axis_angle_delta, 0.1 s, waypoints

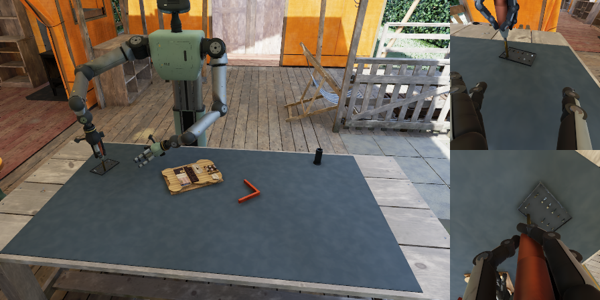R 505 -386 128, -4 11 -99, -88 -47 -2, 27, tips 0 -15 143, 23 -4 146, 0 30 146, -23 -1 145. L 420 -177 88, 0 -91 -42, -100 0 0, 126, tips 0 76 145, 23 -102 130, 0 -74 147, -23 -102 129. Base. Camera 1809 462 987, -85 -9 -52, -10 99 0

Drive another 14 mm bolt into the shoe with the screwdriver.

right position: 1.2 0.1 0.0; rotation: 0.00 -0.01 1.00 18.2; gripper: 1.2; thumb: 0.0 2.5 -1.4; index: 0.0 0.2 0.1; middle: 0.0 -3.2 -1.3; ring: 0.0 -0.3 -0.1
left position: 0.0 0.0 0.0; thumb: 0.0 0.0 0.0; index: 0.0 -0.2 -0.2; middle: 0.0 0.0 0.0
base: 0.0 -0.1 0.0
